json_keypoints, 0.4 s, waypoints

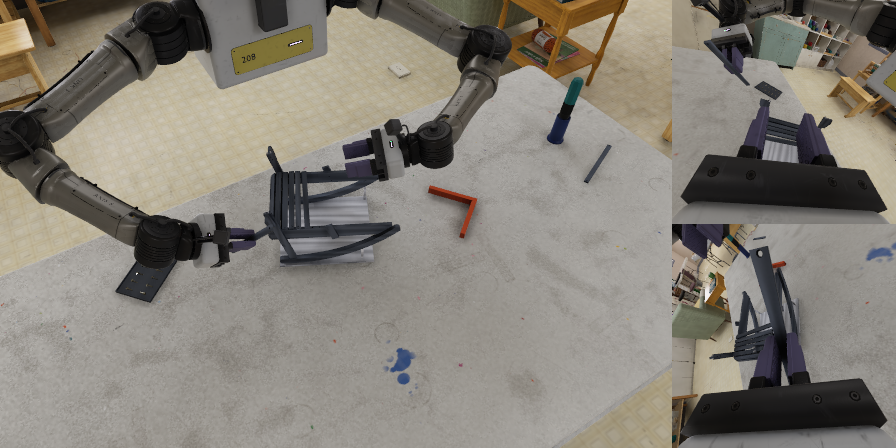R 486 -264 249, 7 88 -46, 84 -31 -45, 11. L 464 -10 323, -43 -89 -17, -90 41 14, 36. Base. Camera 1137 -409 1064, -56 30 -77, 49 87 -2
{"right": {"points": [477.4, -370.3, 303.7, 473.1, -259.3, 255.6, 499.4, -268.9, 241.4]}, "left": {"points": [515.5, 96.8, 342.8, 438.7, 1.7, 326.5, 489.5, -21.3, 318.5]}, "base": [0.0, 0.0, 0.000]}

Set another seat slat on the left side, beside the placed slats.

{"right": {"points": [482.4, -300.4, 325.4, 477.9, -181.8, 304.6, 494.0, -185.1, 292.4]}, "left": {"points": [531.8, 105.6, 355.1, 484.8, -7.7, 366.7, 532.8, -16.5, 338.4]}, "base": [-0.1, -0.1, 0.000]}
